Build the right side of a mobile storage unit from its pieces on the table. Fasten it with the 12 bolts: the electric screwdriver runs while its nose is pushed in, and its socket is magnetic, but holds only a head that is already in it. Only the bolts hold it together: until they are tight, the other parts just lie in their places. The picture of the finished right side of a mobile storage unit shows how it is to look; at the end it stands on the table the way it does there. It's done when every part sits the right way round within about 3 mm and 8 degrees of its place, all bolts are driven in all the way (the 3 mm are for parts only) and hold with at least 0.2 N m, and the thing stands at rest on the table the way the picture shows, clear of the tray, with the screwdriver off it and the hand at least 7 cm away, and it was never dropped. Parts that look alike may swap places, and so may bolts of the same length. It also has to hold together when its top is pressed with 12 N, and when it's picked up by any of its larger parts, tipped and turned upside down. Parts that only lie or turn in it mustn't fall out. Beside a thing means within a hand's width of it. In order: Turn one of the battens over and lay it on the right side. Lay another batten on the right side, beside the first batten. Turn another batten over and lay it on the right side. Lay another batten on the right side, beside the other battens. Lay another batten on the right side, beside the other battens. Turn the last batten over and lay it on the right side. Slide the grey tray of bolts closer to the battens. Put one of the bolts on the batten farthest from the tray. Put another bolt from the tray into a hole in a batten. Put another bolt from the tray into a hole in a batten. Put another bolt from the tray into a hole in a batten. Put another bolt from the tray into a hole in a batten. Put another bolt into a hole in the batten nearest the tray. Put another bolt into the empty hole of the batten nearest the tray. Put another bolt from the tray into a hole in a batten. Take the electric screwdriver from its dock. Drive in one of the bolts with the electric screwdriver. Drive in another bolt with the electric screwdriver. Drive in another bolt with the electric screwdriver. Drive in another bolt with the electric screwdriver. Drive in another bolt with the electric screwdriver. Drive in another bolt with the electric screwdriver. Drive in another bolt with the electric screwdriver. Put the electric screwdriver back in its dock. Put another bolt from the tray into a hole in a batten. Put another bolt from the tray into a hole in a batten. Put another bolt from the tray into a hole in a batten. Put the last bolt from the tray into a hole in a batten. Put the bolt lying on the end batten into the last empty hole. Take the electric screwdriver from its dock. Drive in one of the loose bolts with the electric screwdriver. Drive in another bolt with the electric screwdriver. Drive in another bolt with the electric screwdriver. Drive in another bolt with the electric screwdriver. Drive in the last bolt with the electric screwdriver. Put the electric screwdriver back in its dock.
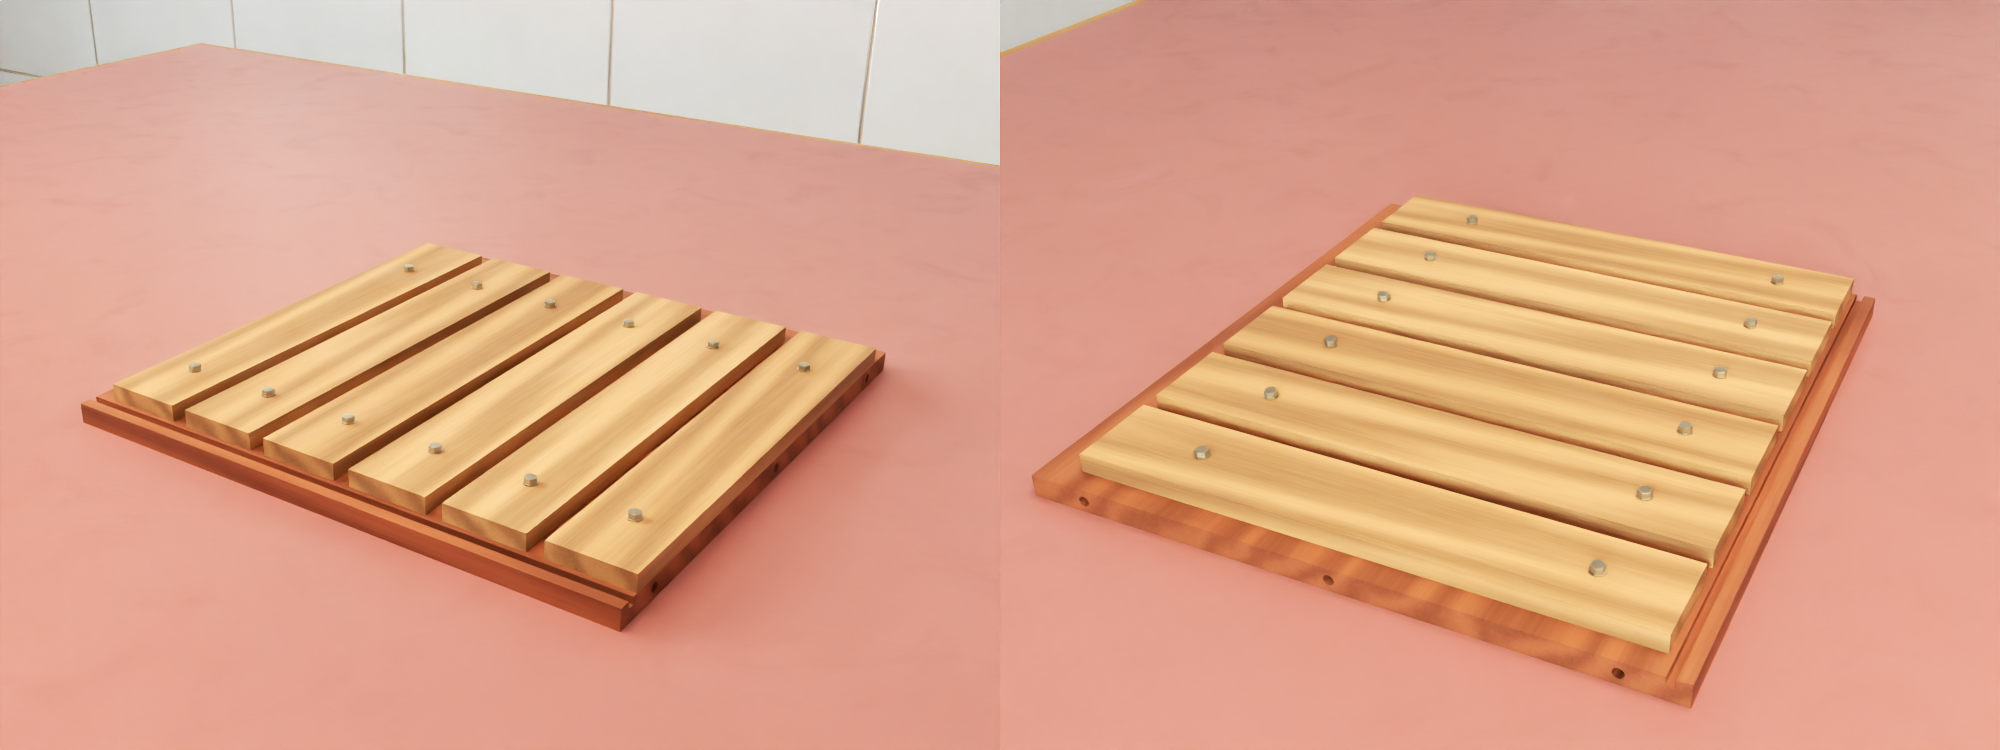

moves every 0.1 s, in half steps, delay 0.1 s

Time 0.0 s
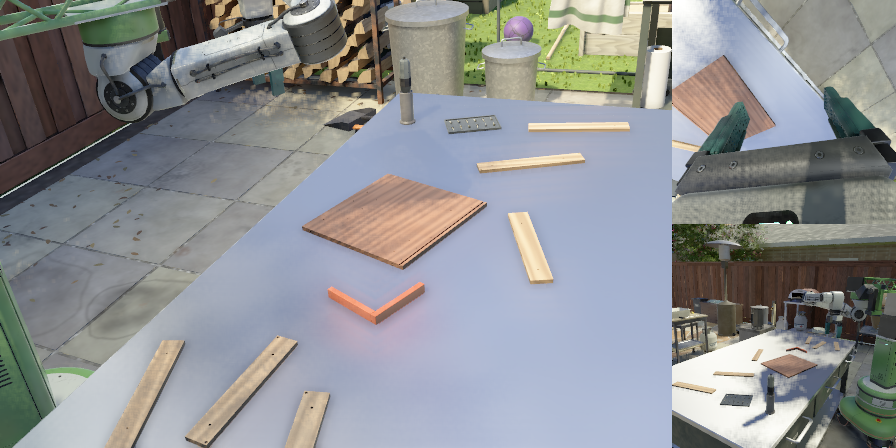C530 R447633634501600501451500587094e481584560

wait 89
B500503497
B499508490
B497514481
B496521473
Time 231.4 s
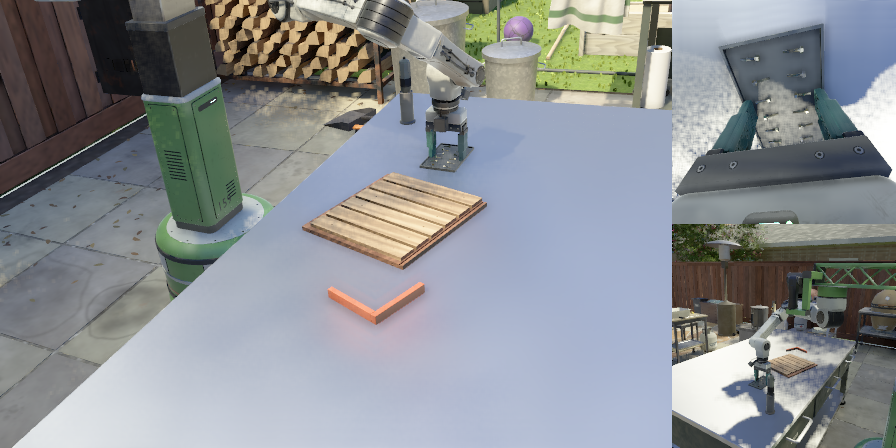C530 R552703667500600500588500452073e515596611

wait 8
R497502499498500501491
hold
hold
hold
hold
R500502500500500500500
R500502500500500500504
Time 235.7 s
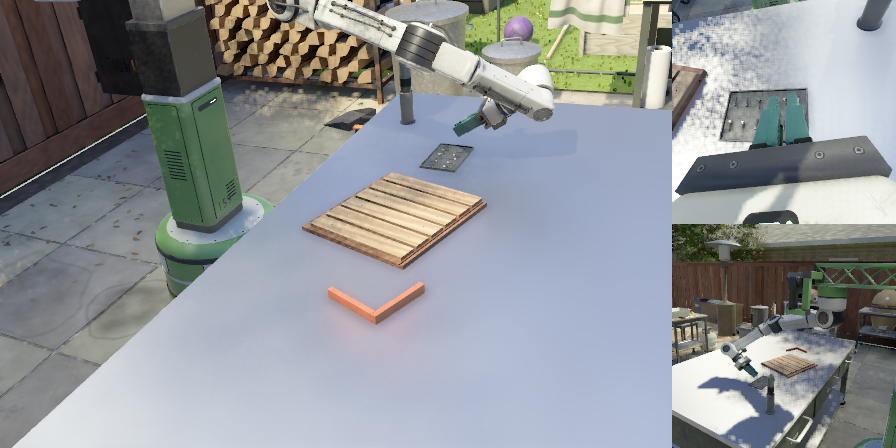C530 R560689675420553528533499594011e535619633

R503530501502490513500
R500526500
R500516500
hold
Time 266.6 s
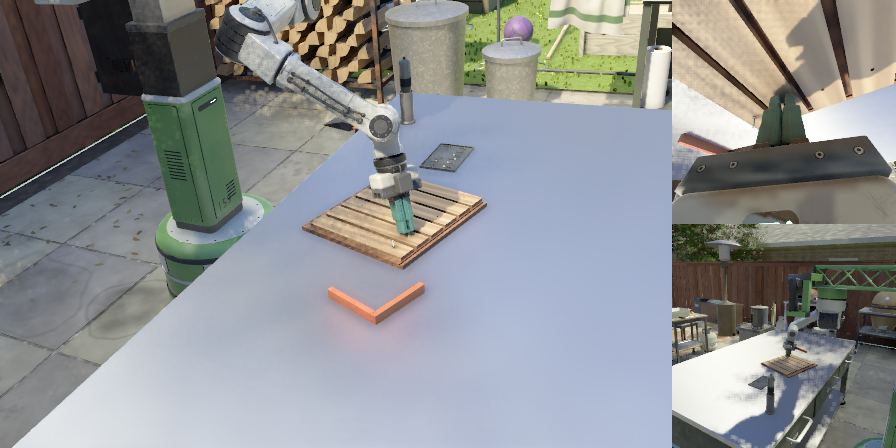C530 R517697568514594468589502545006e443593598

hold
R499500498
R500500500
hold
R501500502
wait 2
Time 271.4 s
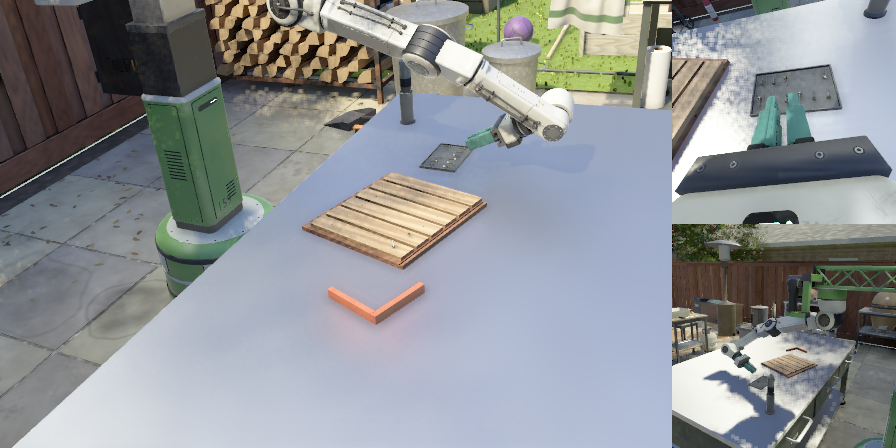C530 R565691657420546537542499591013e540624640

hold
hold
hold
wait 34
R496500502
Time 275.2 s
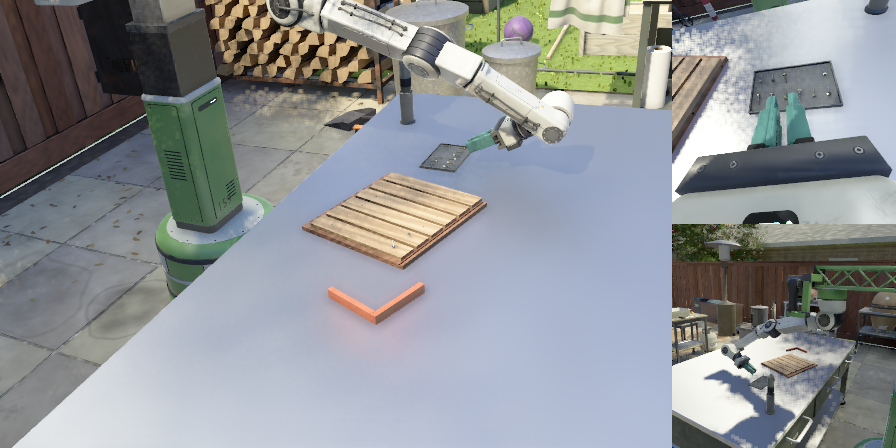C530 R565692657420547537542499591013e540625641

R486506507
R475512513500502500500
R463516516e472502463
R459520516500504500500
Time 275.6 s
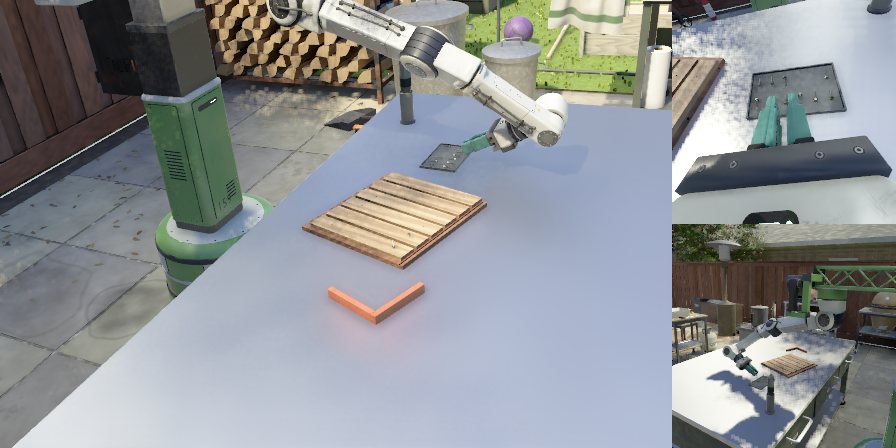C530 R561694659420546538543500590013e538624638

R464522514e467520470
R474522511
R486518507
R495514503
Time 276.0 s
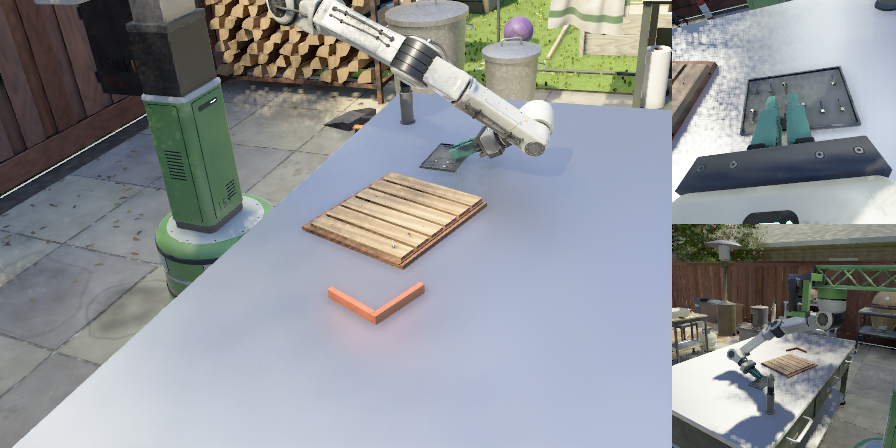C530 R555698662420546539544499590013e532627632

hold
hold
R500500500500500500494
hold
hold
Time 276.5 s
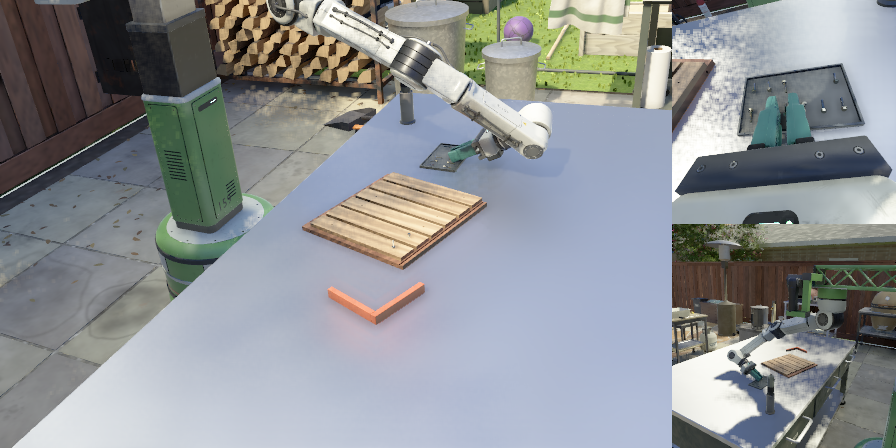C530 R555700662420546539544500590013e532628632

hold
R501500502500500500497
hold
hold
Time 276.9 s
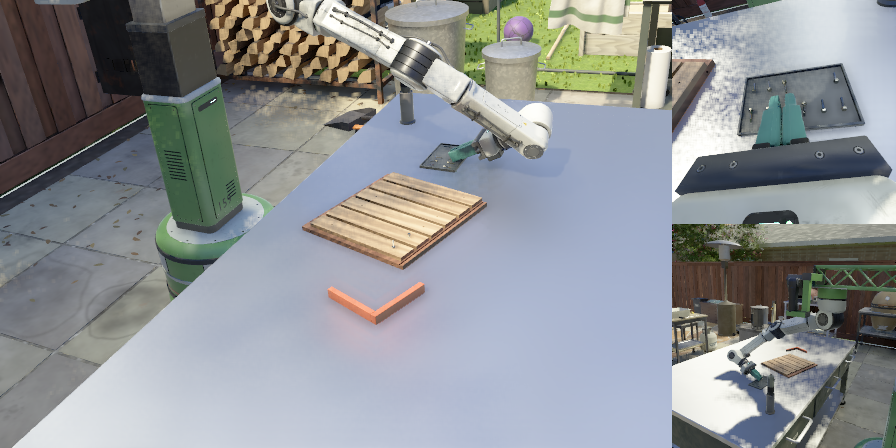C530 R555700662420546539544500590006e532628633

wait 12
R498490501
R497476499
R495458485496502493500
R486444464492500484500
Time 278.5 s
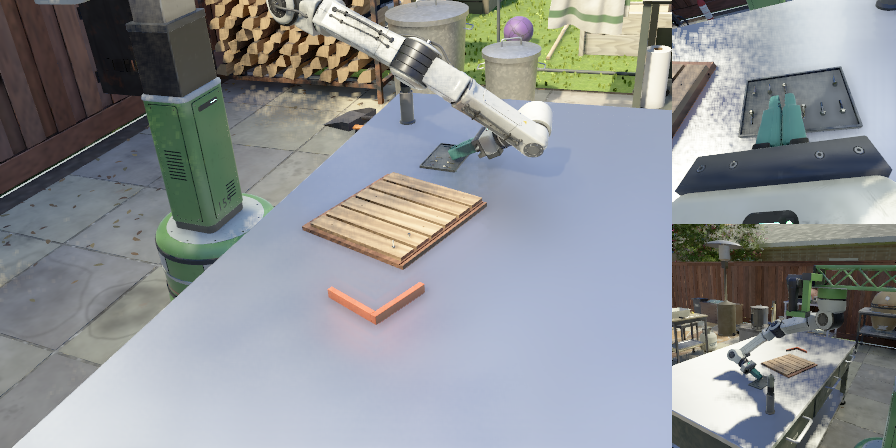C530 R554698662420546539544500590006e531626631

R476448438486500473500
R469464417482500464500
R465482404479500459500
R465494399478498457500e398442426
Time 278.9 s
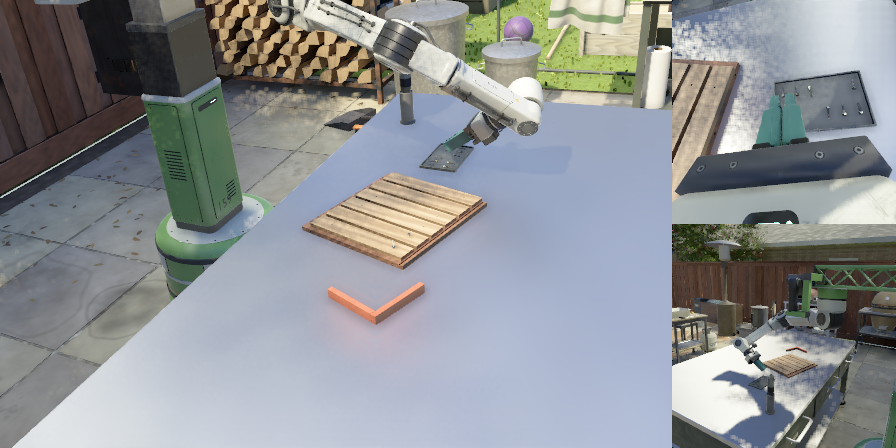C530 R550688650430563534544500590006e520610616

R464500397478498457500e387460436
R463502396478500457500
R463502396477500455500
R464508397476500456500
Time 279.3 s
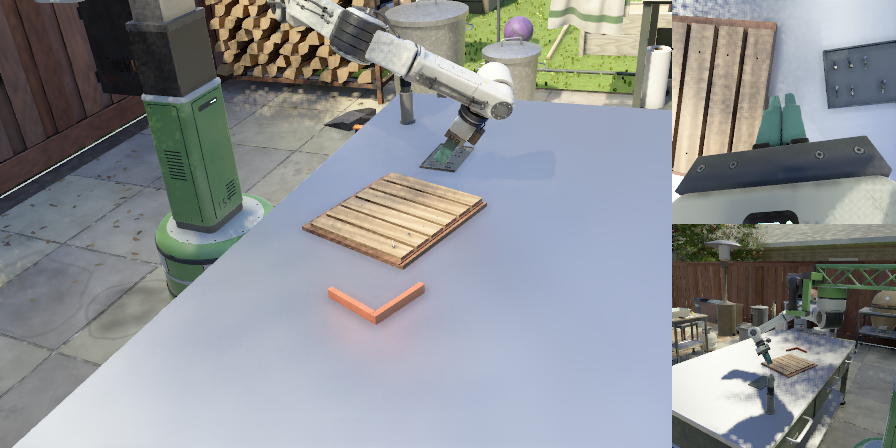C530 R542687629454586522543501590006e498599602

R465502396476500456500
R465500396477500455500
R465500396477500455500
R465502396477500458500
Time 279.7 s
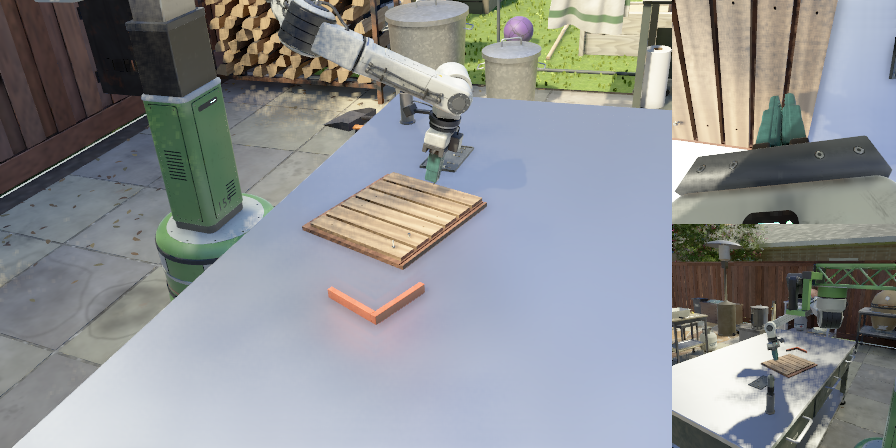C530 R535689607484599506544502590006e472592596

R468502402477500460500
R470502410480500461500
R473504424483500466500
R477506438486500473500
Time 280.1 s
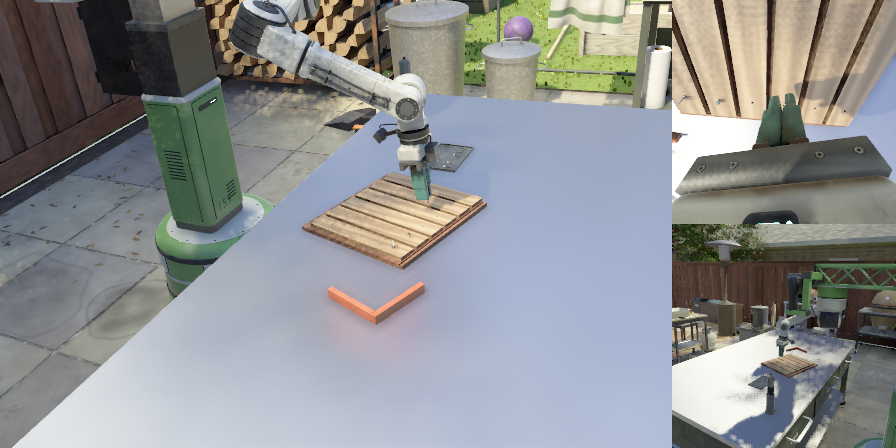C530 R528689586513599490545503589006e449591597

R485508454488500481500
R491514469491500487500
R495518487496500493500
R497520495
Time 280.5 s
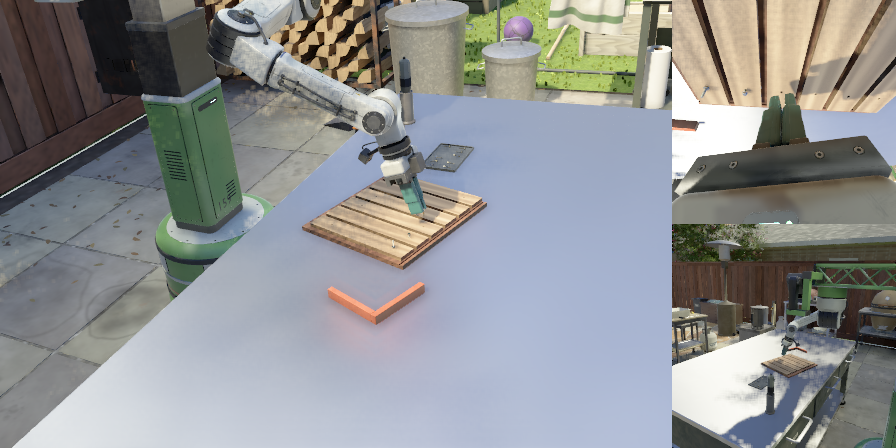C530 R524691576528594482545504589006e438595600

R499514498
R501508502
R501502502
hold
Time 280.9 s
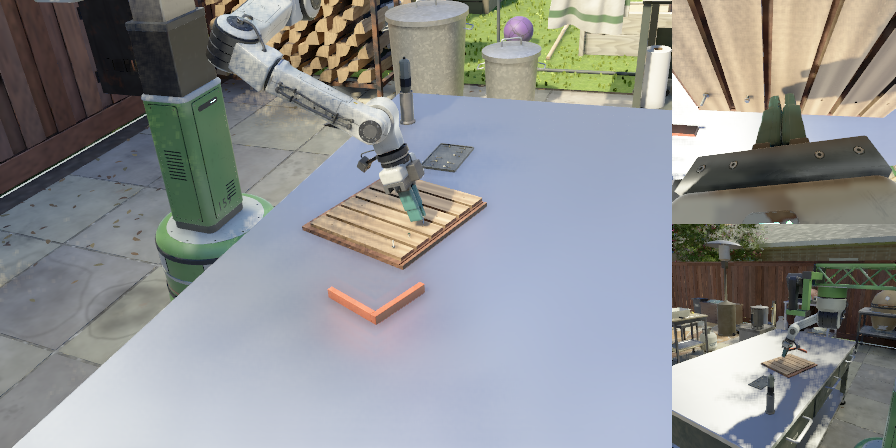C530 R524694575529594481545504589006e438597600

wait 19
R500502500
R500506500
R501508502
R500508500
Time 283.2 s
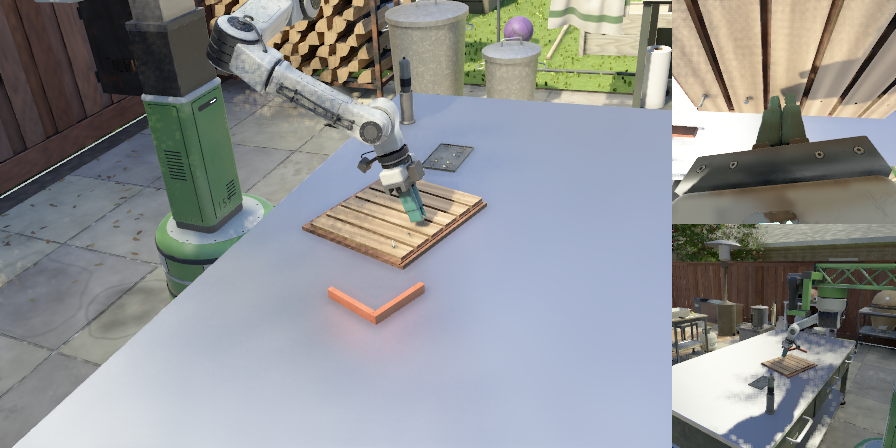C530 R524695575529594481545504589006e438597600

R500506500
R500504500
R500504500
hold
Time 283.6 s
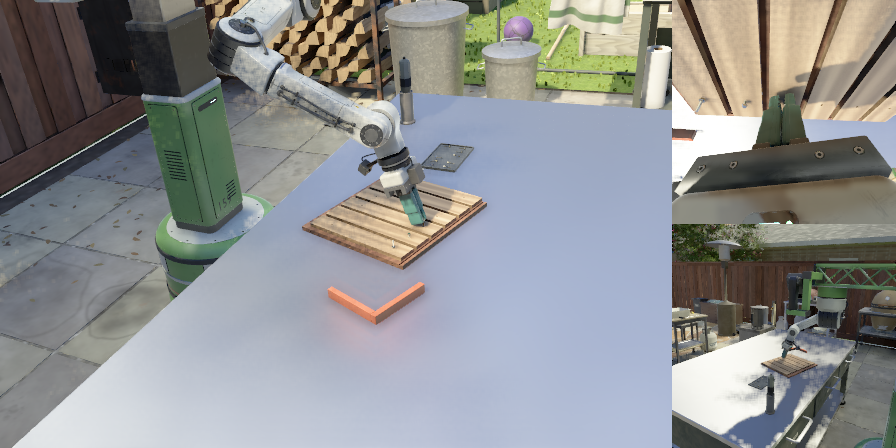C530 R524696576529594482545504589006e438598599

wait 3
R499504498500500500500
hold
hold
R498502501
R498500501
R498496501
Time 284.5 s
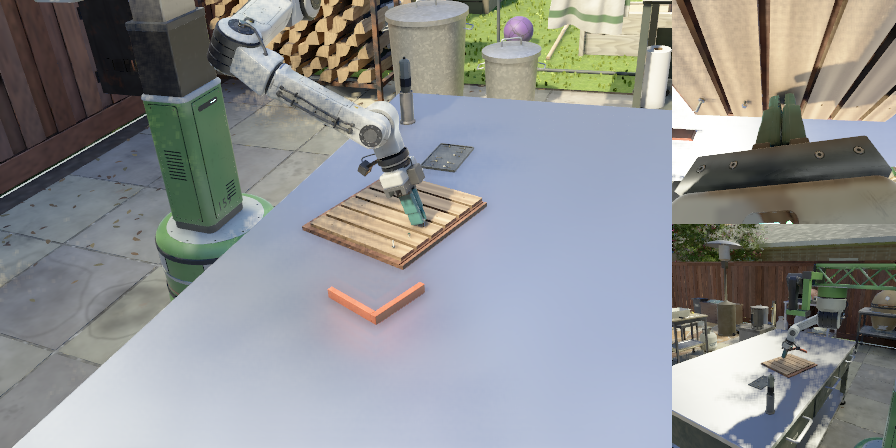C530 R524696576530594481545504589006e438599600

R499496498
R499498498
R499502498
R498504501
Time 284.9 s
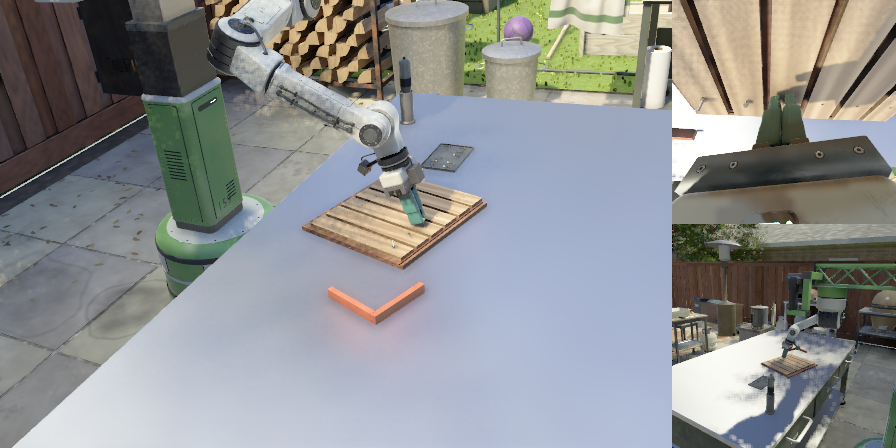C530 R524696575529594481545504589006e438598600

R501504502
hold
R500500500
hold
R497498499
hold
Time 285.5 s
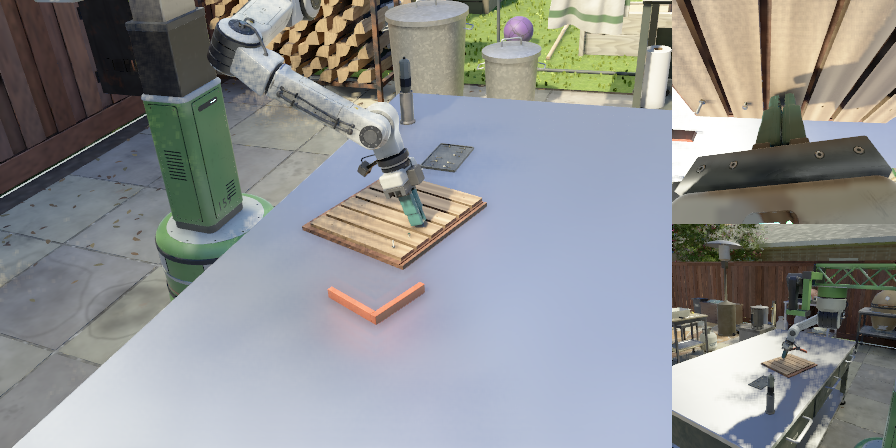C530 R524697575529594481545504589006e438599600

R499500498
hold
R500500500
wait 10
R500502500
R500502500500500500507
hold
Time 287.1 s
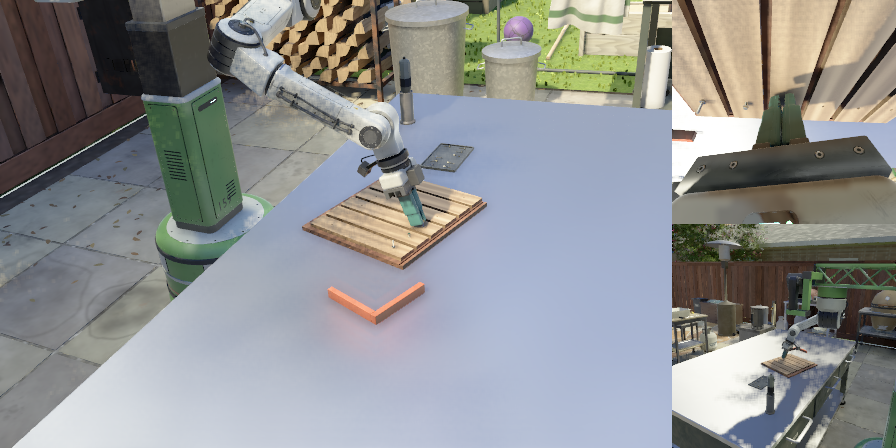C530 R524697575529594481545504589006e438599600

hold
hold
hold
hold
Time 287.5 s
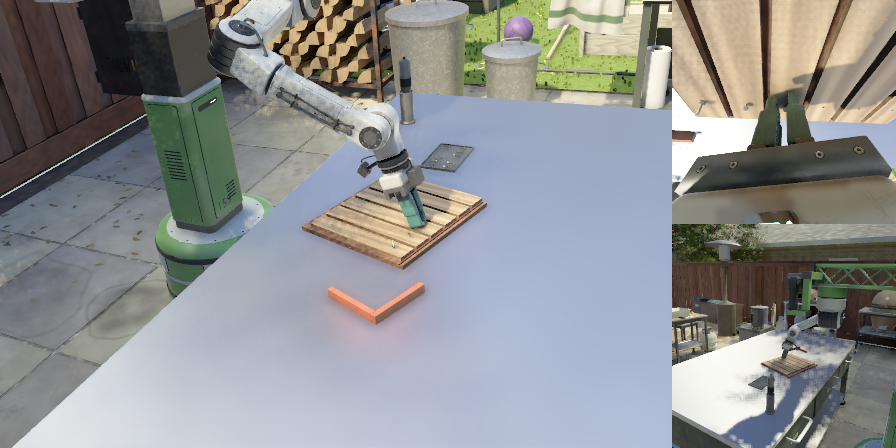C530 R524697575529594481545504589013e438599600

R500494500
R500482500
R504470507502500504500
R511466526505502511500
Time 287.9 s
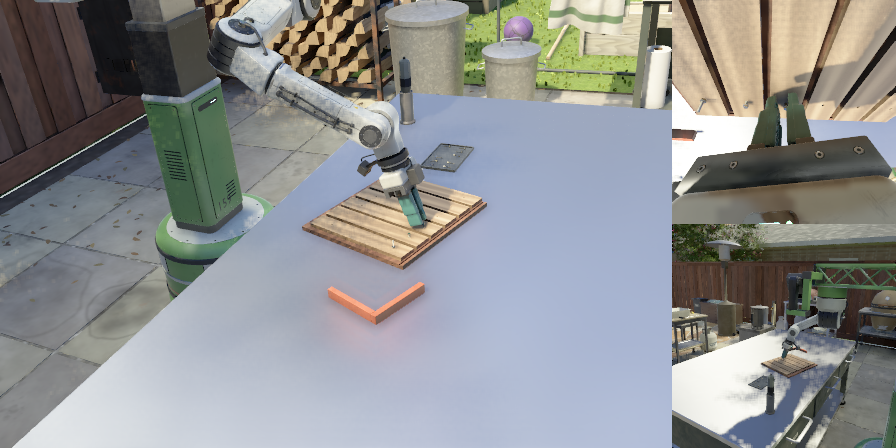C530 R524696575529594481545504589013e438598600

R524472551510502520500
R537480573514502529500
R546488591521502537500
R548492599523504540500
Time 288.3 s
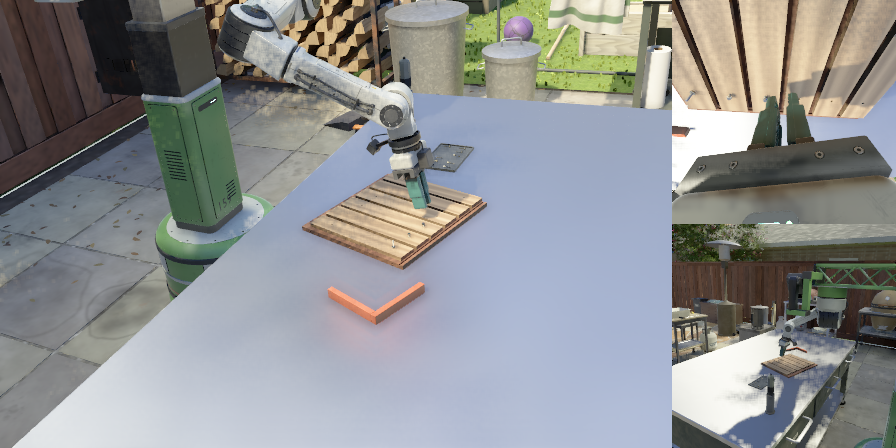C530 R528690585517598487546504589013e448591597

R547496602523504540500
R549498601523504540500
R548498599523504540500
R550498598524504539500
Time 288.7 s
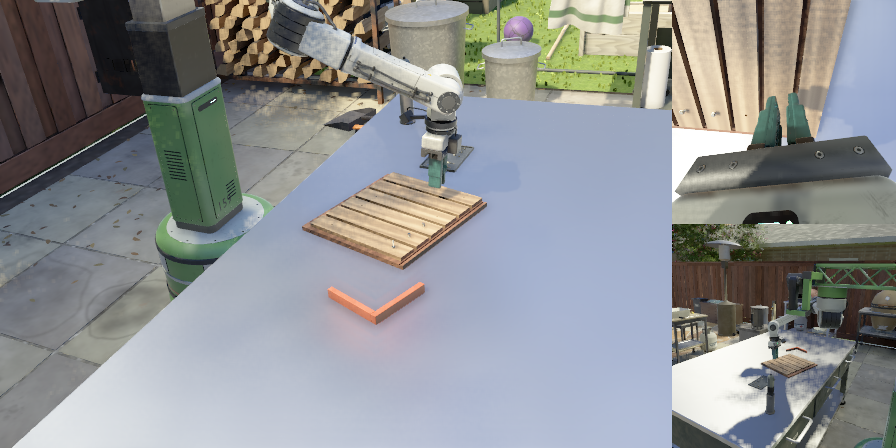C530 R539689605488599504547502588013e474592596

R548496599524504539500
R549496601524504539500
R550494603523504537500
R550494603523504537500
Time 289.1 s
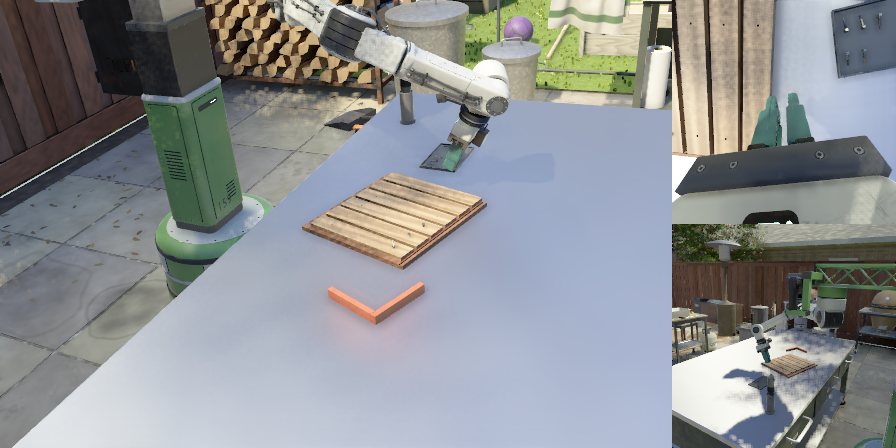C530 R549688626461590521549501587013e499600602

R549494601523504537500
R552494599524504539500
R551496595523504537500
R547502588522504534500
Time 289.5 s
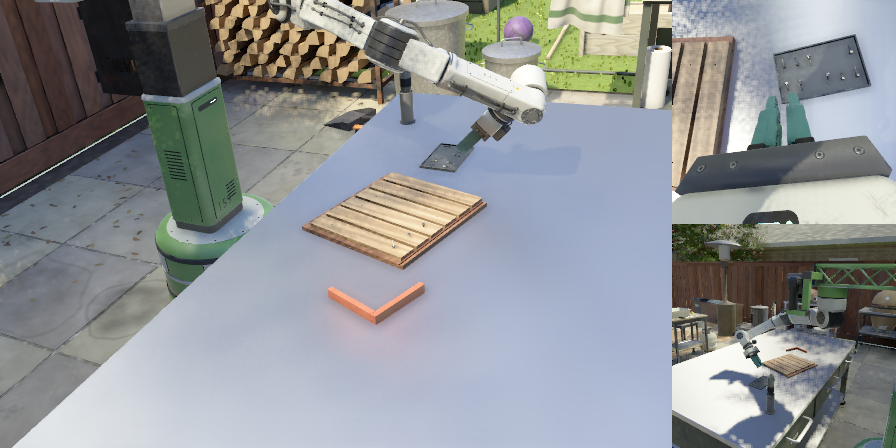C530 R560687647439570537552500585013e521612617

R539506577519504529500
R528514560516502523500e557550594
R521520541510502515500e545532580
R514522518
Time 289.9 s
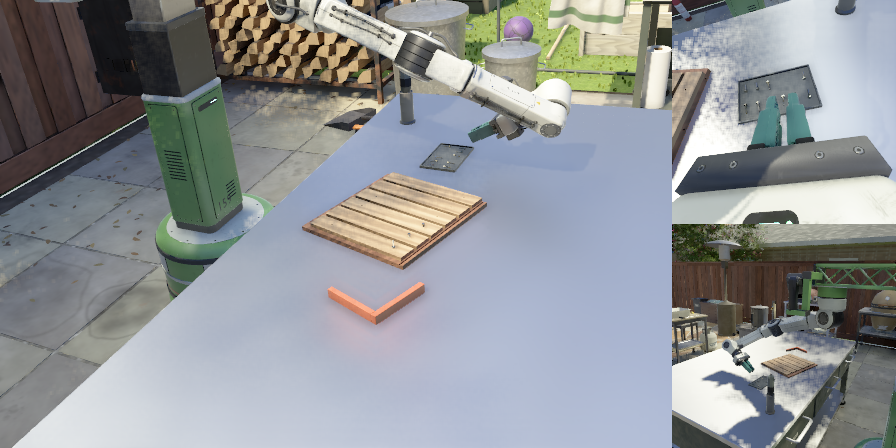C530 R568688663427550547554499584013e536625637

R504518504501500502500e510512524
hold
R500502500
hold
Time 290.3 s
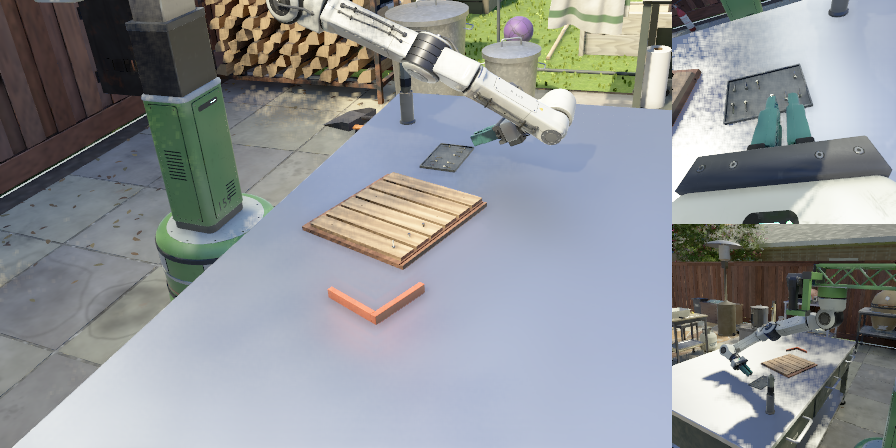C530 R570692666425546548554500584013e539628644

hold
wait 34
R498500501
R490504507
R479510513
